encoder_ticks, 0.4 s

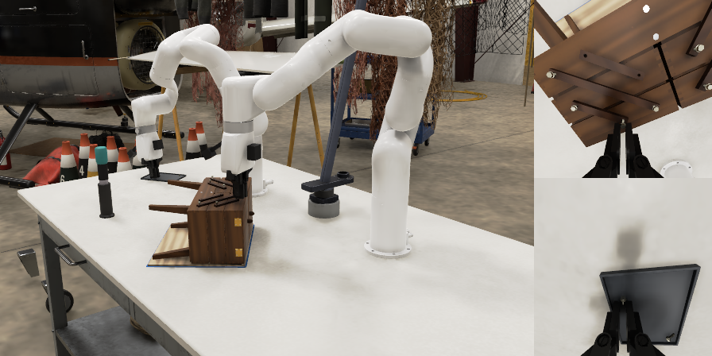R joints -21 26 -45 126 29 51 158, 250 -704 31, -3 22 -98, -90 -43 -7, 8. L joints 51 -13 -19 137 -5 56 151, 392 124 188, 0 0 -100, -90 -43 0, 6. Camera 1191 1366 635, -56 -78 -27, -81 58 -2
1809,2346,1541,3483,2375,2630,3848,8,2632,1900,1835,3605,1992,2682,3770,6

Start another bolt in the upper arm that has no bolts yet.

1808,2348,1542,3483,2377,2629,3847,0,2631,1900,1834,3610,1991,2678,3770,0
